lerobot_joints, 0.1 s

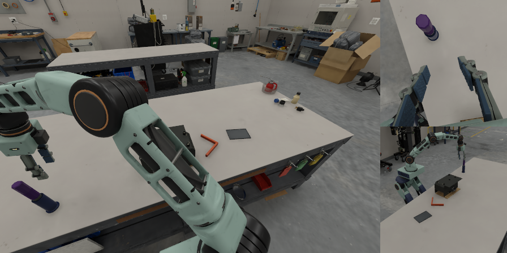R joints -35 43 26 62 -14 67 -34, 454 510 246, 6 20 -98, 100 1 6, 60. Torso joints 305. Base. Camera 0 108 691, 72 -25 -65, -32 -95 0
{"j1.pos": -34.6, "j2.pos": 43.3, "j3.pos": 25.9, "j4.pos": 62.3, "j5.pos": -14.5, "j6.pos": 66.6, "j7.pos": -34.1, "grip.pos": 43, "t1.pos": 305.0, "forward.pos": 0.0, "left.pos": 0.0, "turn_left.pos": 0.0}

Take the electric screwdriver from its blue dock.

{"j1.pos": -40.6, "j2.pos": 46.7, "j3.pos": 23.1, "j4.pos": 55.0, "j5.pos": -13.9, "j6.pos": 68.0, "j7.pos": -21.4, "grip.pos": 43, "t1.pos": 305.0, "forward.pos": 0.0, "left.pos": 0.0, "turn_left.pos": 0.0}
